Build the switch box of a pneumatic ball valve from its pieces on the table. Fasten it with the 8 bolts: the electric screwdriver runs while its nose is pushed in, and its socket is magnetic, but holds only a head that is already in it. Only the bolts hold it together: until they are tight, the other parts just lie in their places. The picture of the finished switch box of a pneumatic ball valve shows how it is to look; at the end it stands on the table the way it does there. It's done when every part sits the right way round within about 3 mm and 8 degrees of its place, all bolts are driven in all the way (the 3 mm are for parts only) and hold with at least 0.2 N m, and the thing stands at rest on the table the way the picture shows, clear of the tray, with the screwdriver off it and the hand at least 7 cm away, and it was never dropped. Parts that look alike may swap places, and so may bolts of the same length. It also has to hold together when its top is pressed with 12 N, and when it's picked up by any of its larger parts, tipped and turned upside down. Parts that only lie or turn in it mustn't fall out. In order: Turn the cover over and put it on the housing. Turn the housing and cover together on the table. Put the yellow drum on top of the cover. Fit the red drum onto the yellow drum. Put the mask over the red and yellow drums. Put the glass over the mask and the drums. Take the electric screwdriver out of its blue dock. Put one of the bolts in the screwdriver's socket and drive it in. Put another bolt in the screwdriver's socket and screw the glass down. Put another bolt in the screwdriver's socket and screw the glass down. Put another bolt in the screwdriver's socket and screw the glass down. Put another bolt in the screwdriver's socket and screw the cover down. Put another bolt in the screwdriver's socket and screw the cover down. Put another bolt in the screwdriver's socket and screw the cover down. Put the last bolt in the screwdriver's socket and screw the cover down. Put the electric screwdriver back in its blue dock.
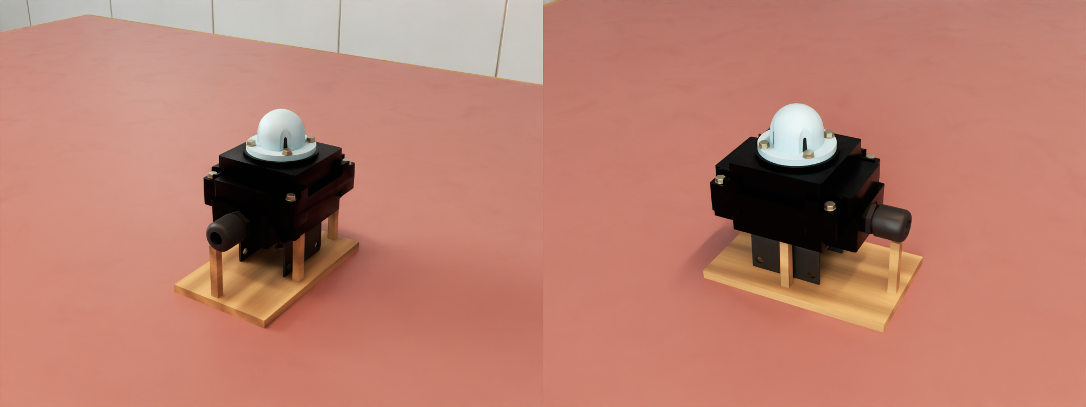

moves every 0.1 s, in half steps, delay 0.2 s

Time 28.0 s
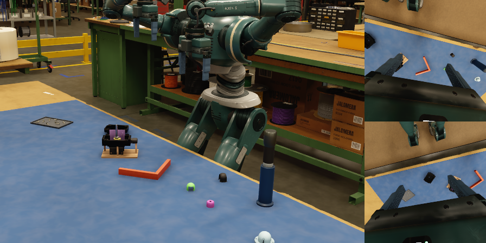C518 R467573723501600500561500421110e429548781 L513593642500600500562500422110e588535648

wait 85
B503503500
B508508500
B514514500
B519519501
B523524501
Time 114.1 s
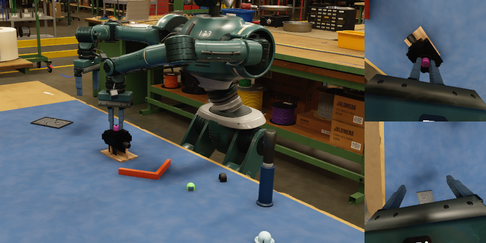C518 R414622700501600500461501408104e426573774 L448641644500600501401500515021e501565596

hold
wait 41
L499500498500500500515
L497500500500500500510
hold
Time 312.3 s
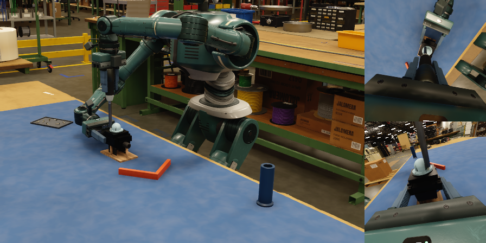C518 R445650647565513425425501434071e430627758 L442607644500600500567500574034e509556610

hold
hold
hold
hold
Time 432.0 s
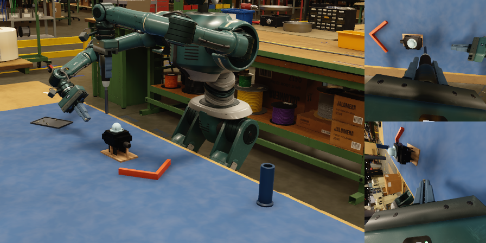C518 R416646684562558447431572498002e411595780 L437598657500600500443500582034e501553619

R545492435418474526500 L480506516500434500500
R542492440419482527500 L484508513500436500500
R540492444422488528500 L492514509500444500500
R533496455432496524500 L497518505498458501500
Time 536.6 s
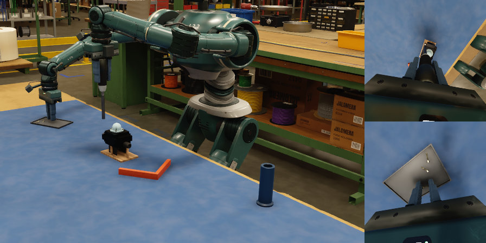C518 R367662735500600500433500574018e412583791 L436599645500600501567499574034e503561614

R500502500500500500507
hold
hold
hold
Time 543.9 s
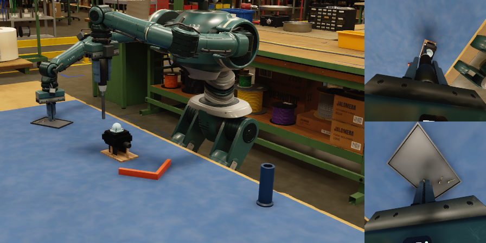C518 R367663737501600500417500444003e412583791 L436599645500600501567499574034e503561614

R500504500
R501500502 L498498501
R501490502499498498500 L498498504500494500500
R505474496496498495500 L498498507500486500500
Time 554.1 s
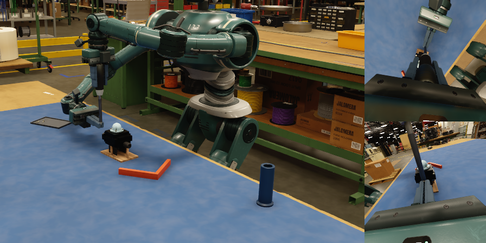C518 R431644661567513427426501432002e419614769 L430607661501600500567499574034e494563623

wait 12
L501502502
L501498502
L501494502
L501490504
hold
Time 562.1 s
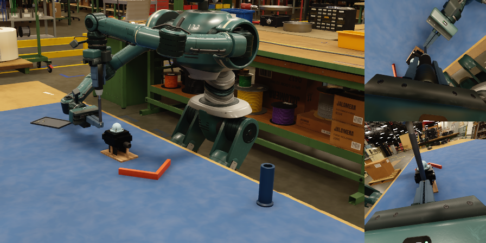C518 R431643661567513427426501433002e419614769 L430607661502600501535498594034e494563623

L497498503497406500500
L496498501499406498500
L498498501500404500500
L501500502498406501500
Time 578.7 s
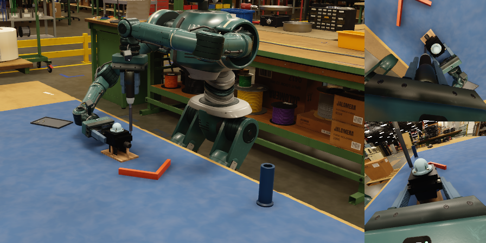C518 R446650647567513427426501432071e423619757 L460609643500600500402500521034e522562602

L499498498
hold
hold
L501500502
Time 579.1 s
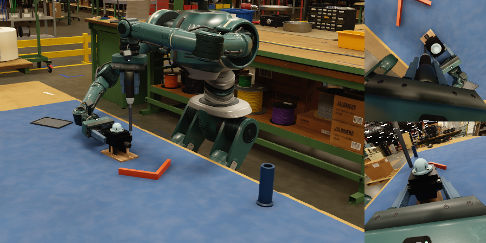C518 R446650647567513427426501432071e423619757 L460609643500600500402500521034e521562602

hold
L498502501
L498502501
L498506501
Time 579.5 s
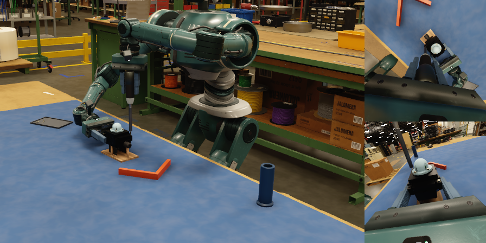C518 R446650647567513427426501432071e423619757 L460609643500600500402500521034e522562602

L500508500
hold
hold
hold
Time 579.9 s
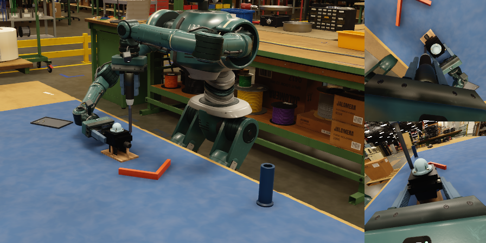C518 R446650647567513427426501432071e423619757 L460610643500600500402500521034e521562602

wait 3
L500500500
L500506500
L500512500
L500512500
L500514500
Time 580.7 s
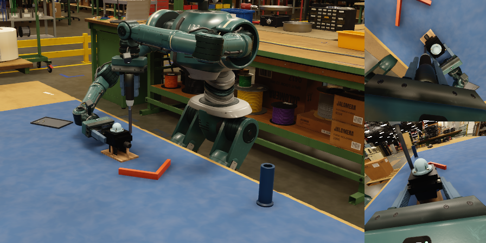C518 R446650647567513427426501432071e423619757 L460611643500600500402500521034e521563602

hold
hold
hold
L500510500
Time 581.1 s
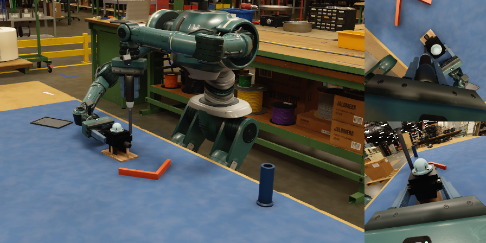C518 R446650647567513427426501432071e423619757 L460612643500600500402500521034e521563602

hold
L500510500
L500510500
hold
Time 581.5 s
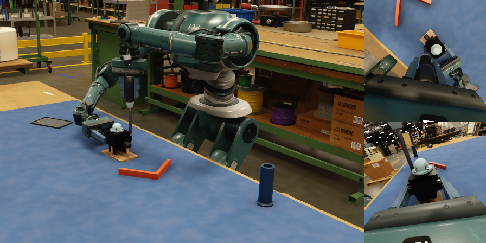C518 R446650647567513427426501432071e423619757 L460612643500600500402500521034e521563602

L500510500
L500512500
hold
L500510500
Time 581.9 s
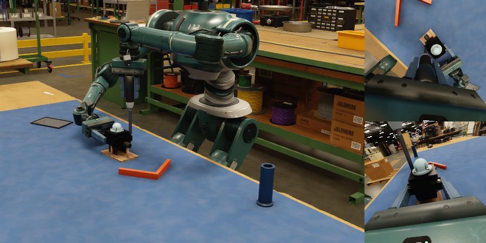C518 R446650647567513427426501433071e423619757 L460613643500600500402500521034e521563602

hold
L500510500
hold
L500510500
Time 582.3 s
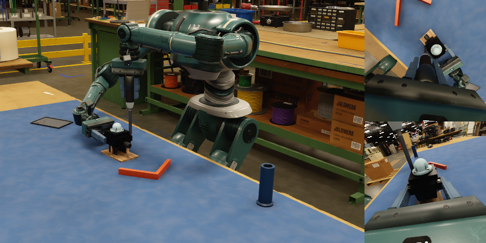C518 R446650647567513427426501433071e423619757 L460613643500600500402500521034e521564602

hold
L500512500
hold
L500510500
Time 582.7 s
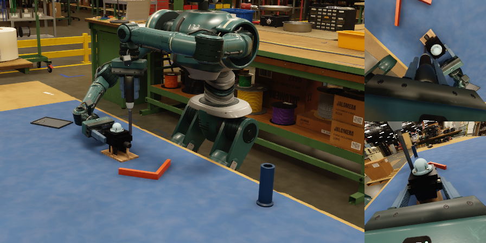C518 R446650647567513427426501433071e423619757 L460613643500600500402500521034e521564602

hold
L500510500
hold
L500510500
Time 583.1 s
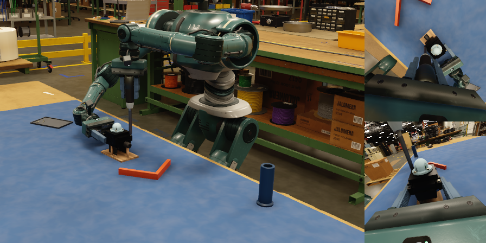C518 R446650647567513427426501433071e423619757 L460613643500600500402500521034e521564602

L500512500
hold
hold
L500510500
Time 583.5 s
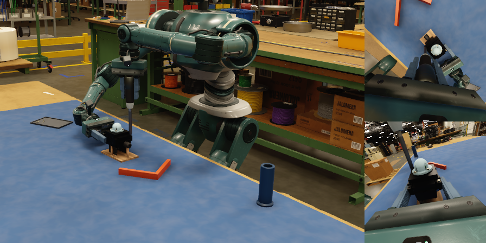C518 R446650647567513427426501433071e423619757 L460613643500600500402500521034e521564602

hold
L500510500
hold
L500510500
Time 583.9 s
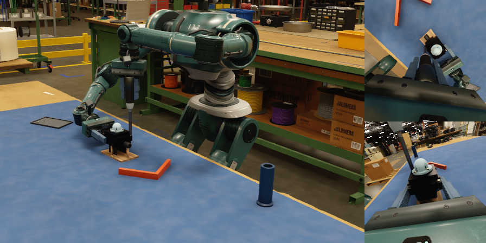C518 R446650647567513427426501433071e423619757 L460613643500600500402500521034e521564602

L500512500
hold
hold
hold
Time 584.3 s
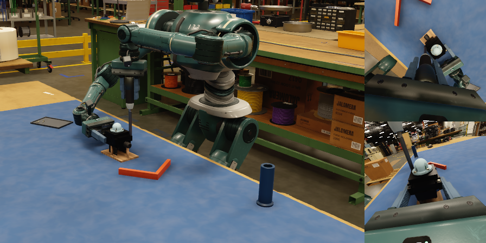C518 R446650647567513427426501433071e423619757 L460614643500600500402500521034e521564602

hold
hold
hold
hold
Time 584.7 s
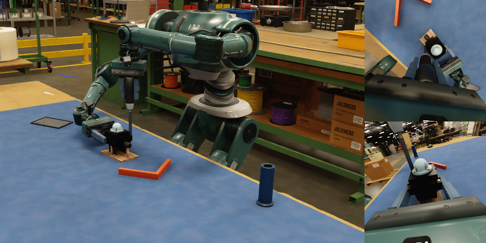C518 R446650647567513427426501433071e423619757 L460614643500600500402500521034e521564602

hold
L500512500
hold
hold
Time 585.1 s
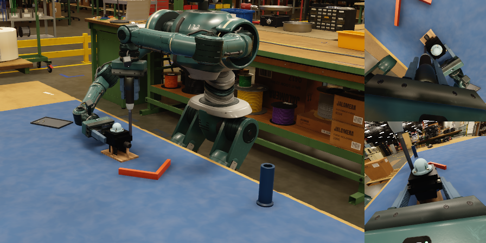C518 R446650647567513427426501433071e423619757 L460614643500600500402500521034e521564602

hold
hold
hold
hold
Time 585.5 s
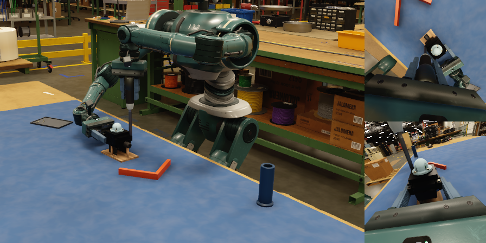C518 R446650647567513427426501433071e423619757 L460614643500600500402500521034e521564602

Le494578502
hold
hold
hold
hold
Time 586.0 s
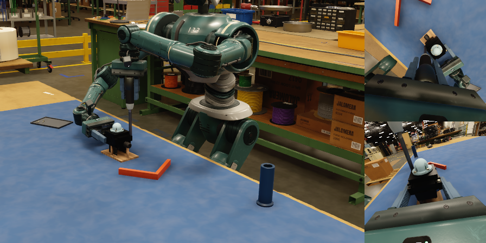C518 R446650647567513427426501433071e422621758 L460614643500600499402500521034e520573602

hold
hold
hold
hold
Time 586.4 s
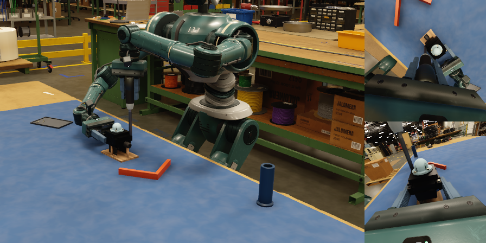C518 R446650647567513427426501433071e423621758 L460614643500600500402500521034e520573602

hold
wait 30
L500508500
L500504500
L500496500
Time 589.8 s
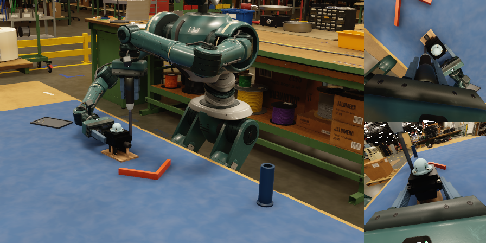C518 R446650647567513427426501433071e423621758 L460614643500600500402500521034e520573602

L500486500
L500472500e502478499
R500500500500500500514e500500500 L500452500e503456500
R500500500500500500512 L501444502
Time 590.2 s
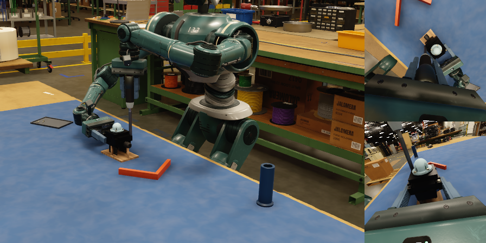C518 R446650647567513427426501432071e423621758 L460612643500600500402500521034e520573602

R500500500500500500500 L501450502e501458504
L498458501e503458503
L500472500e504466502
R498500504 L500486500
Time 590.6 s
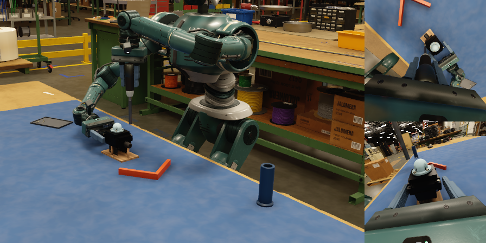C518 R446650647567513427426501432083e422621758 L460602643500600500402500521034e520564603

R492500509
R482498520
R472496533
R462494542506500498500
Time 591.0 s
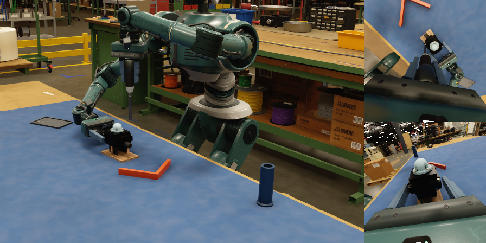C518 R445650648567513427426501432083e423620758 L460599643500600500402500521034e521560603

R455492547514500491500
R450492549530504483500
R443494554549508475460
R441494554563512469460 L500498500
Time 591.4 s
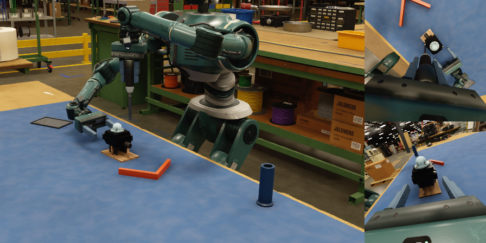C518 R436649657567516428426509433083e420617764 L460599643500600500402500521034e521560603

R437498556572516467460
R437500556576522467460
R439500558576526467460
R440500556573532469460
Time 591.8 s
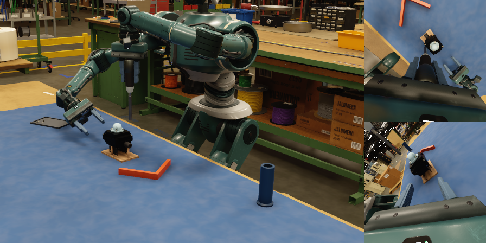C518 R423648669566534433427553456058e414605771 L460599643500600500402500521034e521560603

R437502556574538471468
R436504555575546472500
R437504556572550475500e486442511
R436502557572554477500
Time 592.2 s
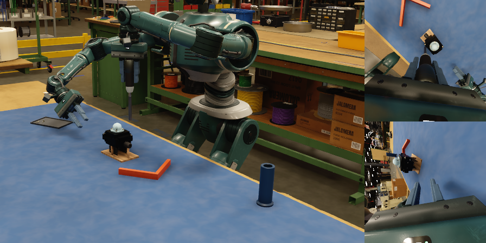C518 R410648681560554441439578510022e410593775 L460599643500600500402500521034e521560603

R437500556569560480500
R439500555566566483500
R440500559564570484500
R440500559563574485500
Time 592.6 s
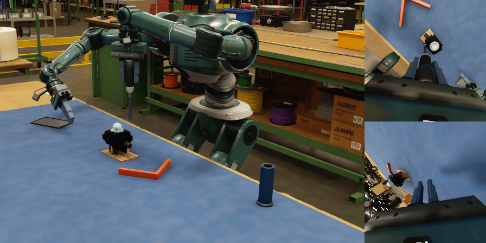C518 R397648693547573451469566569012e408582778 L460599643500600500402500521034e520560603

R438500561558578489500
R435504563556584493500
R437510562553588495500
R439512558548592499500
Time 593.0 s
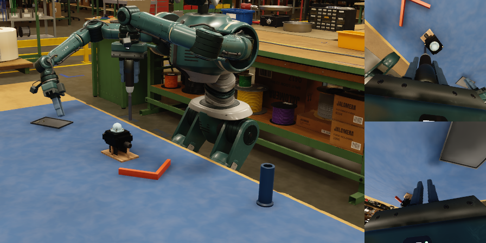C518 R384648706532588465521529593012e408573780 L460599643500600500402500521034e520560603

R436510557545596502500
R439512555541596506500e499494496
R443518554536598509500
R451530548530590512500e498514491
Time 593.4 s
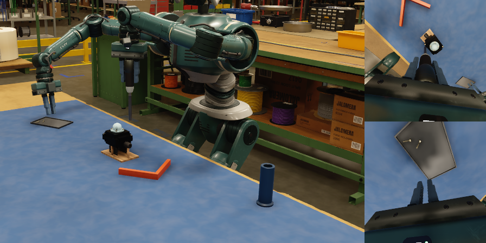C518 R370650718514597482577500564012e408568780 L460599643500600500402500521034e520560603

R459538536524576511500 Le503496500
R475536523516550507500e496520485
R488522510508524506500
R496518508503510503500
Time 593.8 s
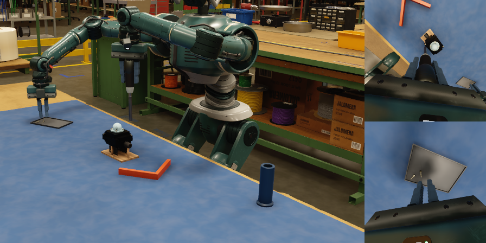C518 R361657727501600498600499509012e407570778 L460599643500600500402500521034e521560603

hold
hold
hold
hold
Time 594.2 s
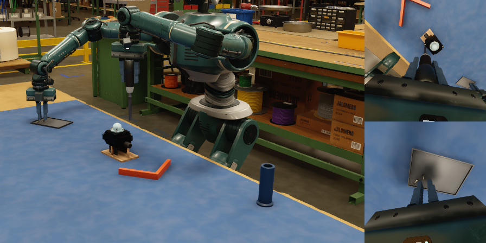C518 R360659728499600500600501501012e407572777 L460599643500600500402500521034e521559603

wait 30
R500502500500500500497
R500504503
R498508504502502499500
R495510507
R497510505
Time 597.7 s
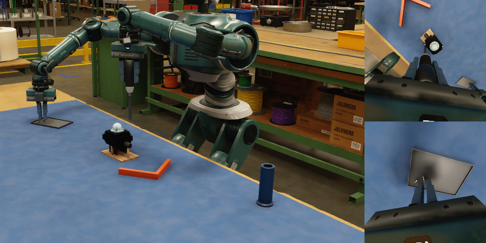C518 R360660729499600500600501502008e407572777 L460599643500600500402500521034e521559603

R498510504
R498508501
R500508500
R500506500
